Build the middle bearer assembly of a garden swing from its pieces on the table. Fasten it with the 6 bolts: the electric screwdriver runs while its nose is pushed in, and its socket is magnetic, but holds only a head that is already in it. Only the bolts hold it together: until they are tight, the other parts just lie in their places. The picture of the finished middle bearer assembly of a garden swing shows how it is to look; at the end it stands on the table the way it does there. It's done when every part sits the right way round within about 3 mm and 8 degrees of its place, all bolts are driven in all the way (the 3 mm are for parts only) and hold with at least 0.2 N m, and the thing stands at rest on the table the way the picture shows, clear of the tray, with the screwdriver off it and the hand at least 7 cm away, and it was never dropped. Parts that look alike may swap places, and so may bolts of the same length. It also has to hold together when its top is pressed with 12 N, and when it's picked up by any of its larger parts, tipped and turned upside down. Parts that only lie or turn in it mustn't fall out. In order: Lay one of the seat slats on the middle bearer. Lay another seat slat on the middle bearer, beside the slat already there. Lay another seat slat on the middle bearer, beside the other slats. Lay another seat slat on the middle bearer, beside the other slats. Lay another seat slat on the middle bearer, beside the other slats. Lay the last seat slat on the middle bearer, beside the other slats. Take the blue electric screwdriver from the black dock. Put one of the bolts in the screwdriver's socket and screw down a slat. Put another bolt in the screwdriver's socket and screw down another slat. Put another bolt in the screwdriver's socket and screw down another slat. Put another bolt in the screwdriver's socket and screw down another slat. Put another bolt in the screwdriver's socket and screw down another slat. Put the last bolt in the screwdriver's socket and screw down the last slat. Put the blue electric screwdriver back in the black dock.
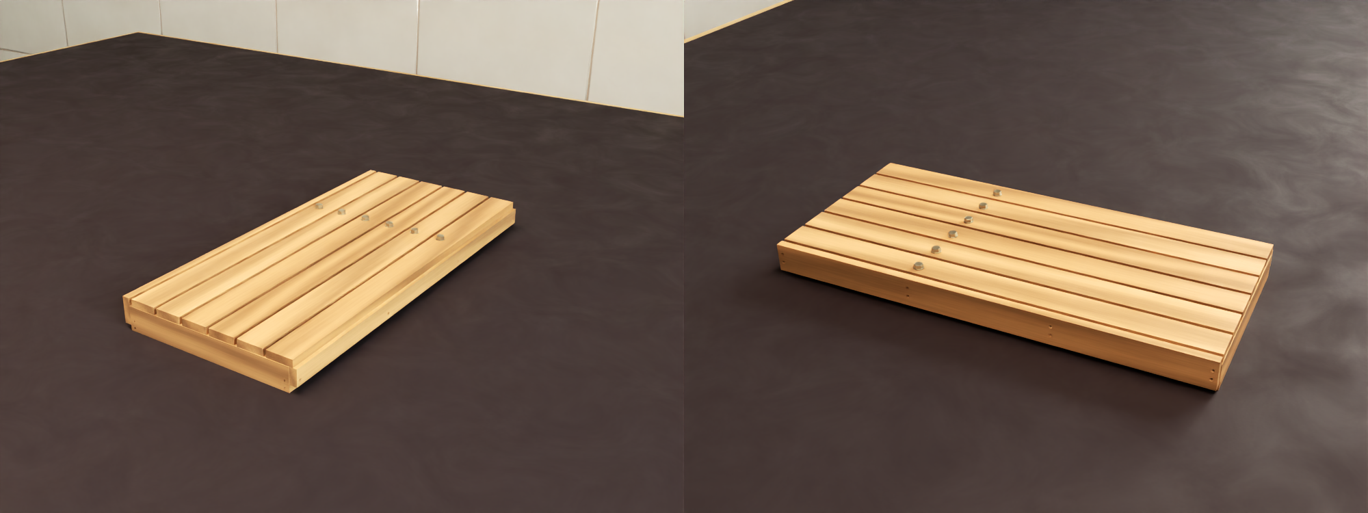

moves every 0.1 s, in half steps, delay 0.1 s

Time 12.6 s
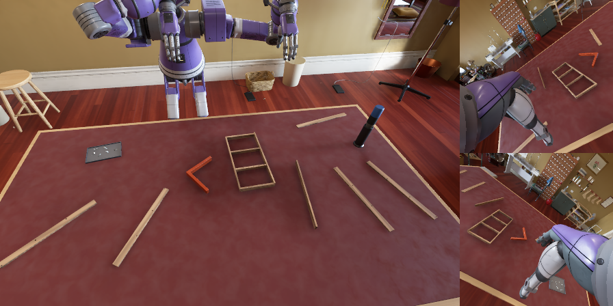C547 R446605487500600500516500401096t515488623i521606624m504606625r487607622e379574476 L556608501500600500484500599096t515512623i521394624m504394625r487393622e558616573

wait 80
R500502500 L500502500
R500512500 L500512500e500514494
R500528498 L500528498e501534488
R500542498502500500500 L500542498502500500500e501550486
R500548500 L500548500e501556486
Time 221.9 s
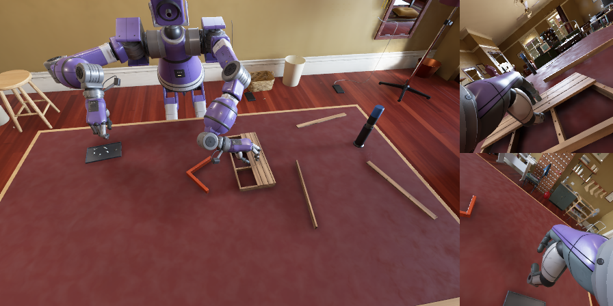C547 R385655418499600501517501401016t517525606i517568608m507543574r490540566e321625485 L525689418545589508413546481026t514474624i524433626m506433625r490460566e507621469

L504500504
L506500502
L506500502
Lt501499500
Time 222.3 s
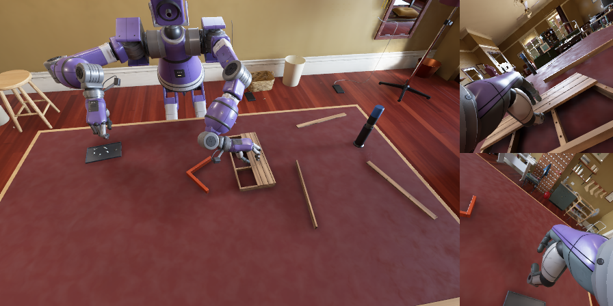C547 R385655418499600501517501401016t517525606i517568608m507543574r490540566e321625485 L526689419545589508413546481027t514474625i524433626m506433625r490460566e508620469

hold
L498500500
L494500500
hold
hold
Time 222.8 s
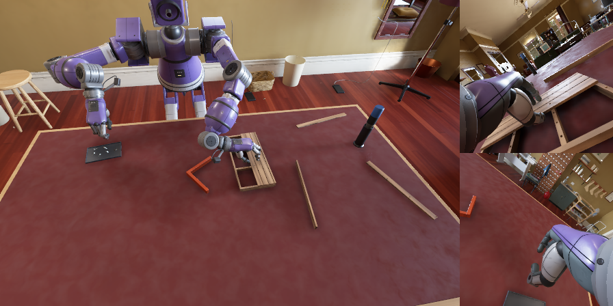C547 R385655418499600501517501401016t517525606i517568608m507543574r490540566e321625485 L525689419545589508413546481026t515474625i524433626m506433625r490460566e508620469

hold
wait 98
L500490500
L500476500
L502458500e506466502
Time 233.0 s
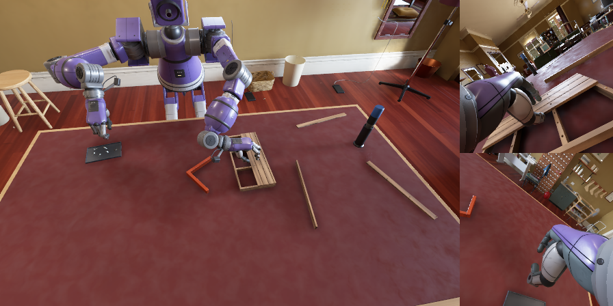C547 R385655418499600501517501401016t517525606i517568608m507543574r490540566e321625485 L525687419545589508413546481026t515474625i524433626m506433625r490460566e508620469

L502442502
L500444500
L498460498502500500500
L500478500
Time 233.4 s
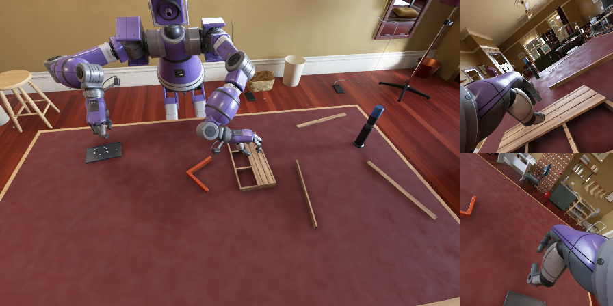C547 R385655418499600501517501401016t517525606i517568608m507543574r490540566e321624485 L525676419545589507413546481026t515474625i524433626m506433625r490460566e510612470

hold
L500498500
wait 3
Lt500503500i500496500m500502499
Lt499513502i498485502m499513489
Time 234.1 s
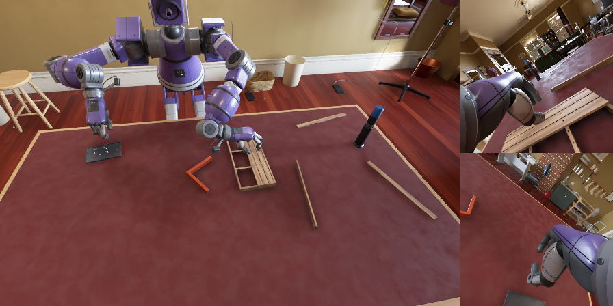C547 R385655418499600501517501401016t517525606i517568608m507543574r490540566e321624485 L525674419545589508413546482026t515474625i524433626m506433625r490460566e510610470

Lt500526501i497472501m499522472
Lt500532499i494470498m500521461
Lt500525497i494478496m501507466
Lt500514497i495489497m501501482
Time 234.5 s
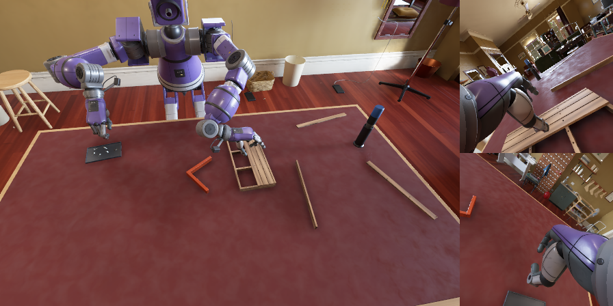C547 R385655418499600501517501401016t517525606i517568608m507543574r490540566e321624485 L525674419545589508413546482053t515498626i520405627m505455596r490460566e510610470

Lm500501493
Lm500501495
hold
L502500500t500498501i499509502
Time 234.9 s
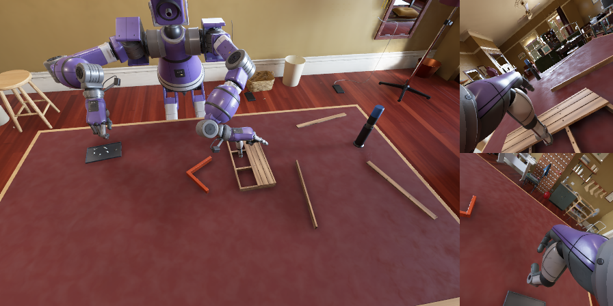C547 R385655418499600501517501401016t517525606i517568608m507543574r490540566e321624485 L525674419545589508413546482071t515512623i516394624m506457577r490460566e510610470

L506500502504510502500t500492502i499514502
L510498503508520505500t500488501i499516496
L514496505513528509500t500487501i500512493
L519496507515532509500i501511485
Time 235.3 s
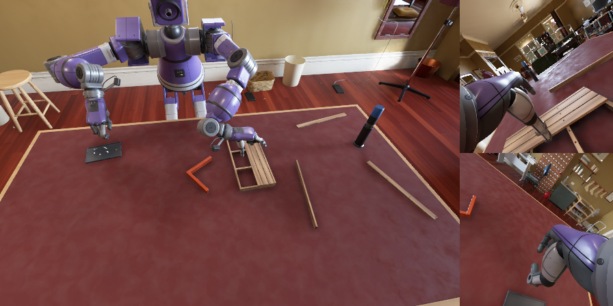C547 R385655418499600501517501401016t517525606i517568608m507543574r490540566e321624485 L526674419544589508411545490058t514506624i515409625m506457574r490460566e513608472

L519496507513532509500i502511487e538468525
Re500504500 L517496507513534509500t500499497i501510491
L516496505513534509500t500495493i501508497e538474529
L517498509515532509500t500490485i500503499e545484535
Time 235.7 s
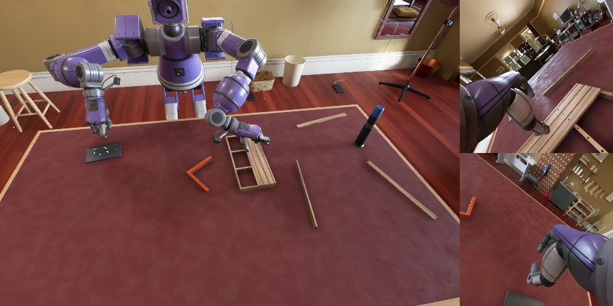C547 R385654418500600500517500401016t517525606i517568608m507543574r490540566e321624486 L530673420540591506409538517040t515496625i516425609m506457574r490460566e522602477

L518490505513534509500t501489484i501502500e555498542
L519498507513534509500t501490489i500501500e558512546
Re500500500 L519500507511534509500t501491495
L518496505511534509500t499500501i500504499r500500499e552510548
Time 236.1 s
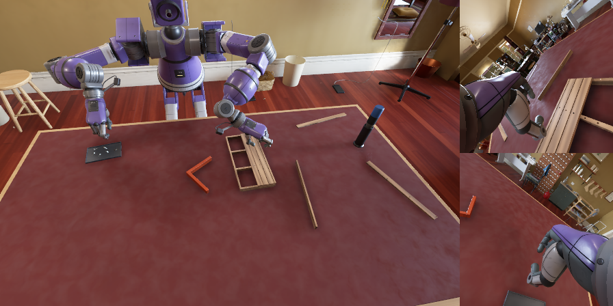C547 R385655418499600501517501401016t517525606i517568608m507543574r490540566e321626485 L534673422536593507415529544025t516483608i517429608m506457574r490460566e534602486

L520494504511534509500t500498499i501507497m500500497r500500497
L523504508511534509500t501494498i502509496
L519498507509536509500t501491496i501507497m500500497r500500497
L519494509509536509500t501499500i499494503m500500502r500500502e538508555
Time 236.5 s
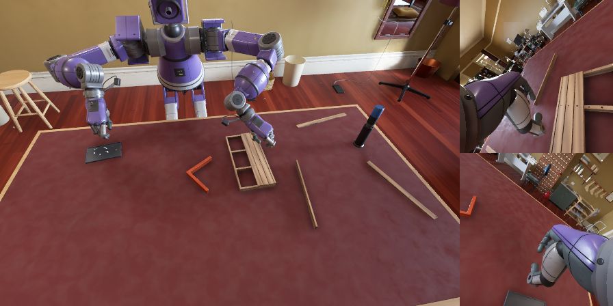C547 R385655418499600501517501401016t517525606i517568608m507543574r490540566e321624486 L538672423531595506428519567017t516478607i518436605m506457572r490460564e543602496

L519496509509536509500r500500503
L519496507507534510500
L518494505507534510500m500500501
L519498509509536509500i500499500
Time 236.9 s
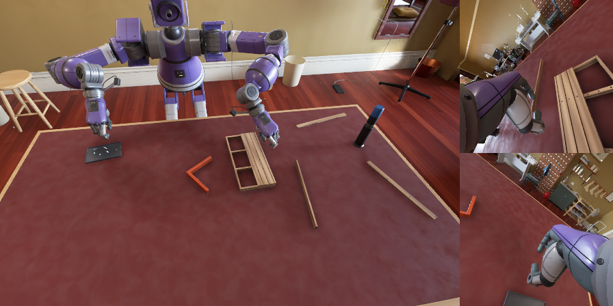C547 R385654418499600500517501401016t517525606i517568608m507543574r490540566e321625485 L542671424526596504448510585018t517476606i517430608m506457574r490460566e551604508

L521496508507536508500
L521494508505534508500
L521496506507536510500
L519498507507538510500
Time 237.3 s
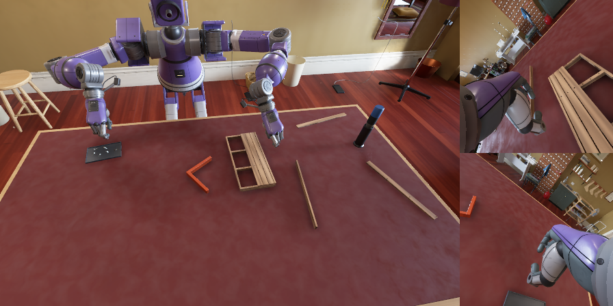C547 R385655418500600500517501401016t517525606i517568608m507543574r490540566e321625485 L546670426521598503473503596018t517477607i517429608m506457574r490460566e555605517

L518496505505536508500
L518496505505536508500
L521498506505536508500
L521498506502536506500
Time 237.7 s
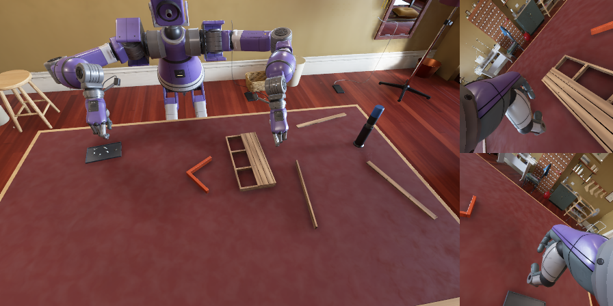C547 R385655418499600501517501401016t517525606i517568608m507543574r490540566e321625485 L550670427516599503501497600018t517477607i517429608m506457574r490460566e557607523

L521498508502538506500
L519496507503538508500
L517496507503536508500
L517498507503536508500
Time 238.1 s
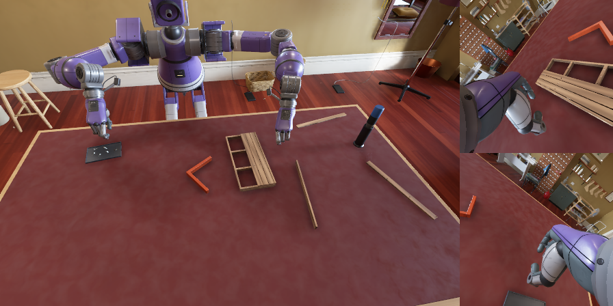C547 R385655418499600500517501401016t517525606i517568608m507543574r490540566e321625485 L554669429511599501529496596018t517477607i517429608m506457574r490460566e558609524

L519498507502538506500
L519498507502538506500
L519498507500538506500e492502471
L516498505500536506500
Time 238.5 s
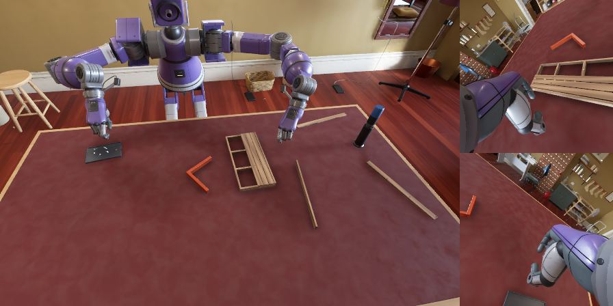C547 R385655418499600500517501401016t517525606i517568608m507543574r490540566e321625485 L558668430506600500555497584018t517477607i517429608m506457574r490460566e557611520

L516498505500530506500
L512500505500524504500
L506498502500514502500
L502500500
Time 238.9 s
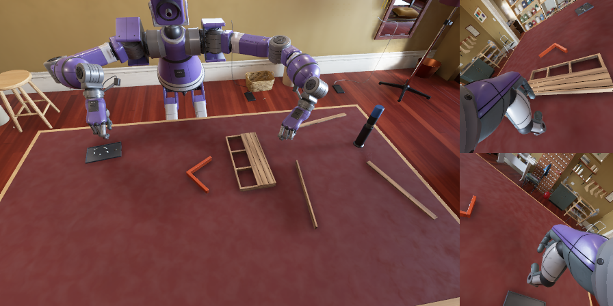C547 R385655418499600501517501401016t517525606i517568608m507543574r490540566e321625485 L561668432501600499573500568018t517477607i517429608m506457574r490460566e555612514

hold
L500500500500500500500
L500500500
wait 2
B500502500
B500504499
